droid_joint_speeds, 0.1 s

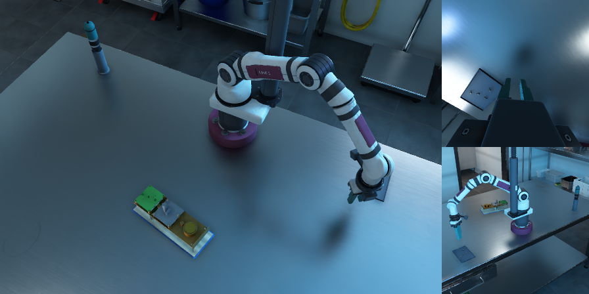R joints -72 52 79 -5 61 11, 114 459 47, -16 -1 -99, 59 -80 -9, 20. Camera 804 348 1128, -52 -25 -82, -44 90 0

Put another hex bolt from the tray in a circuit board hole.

[-0.61, -0.03, 0.10, -0.31, -0.27, 0.28, 0.75]
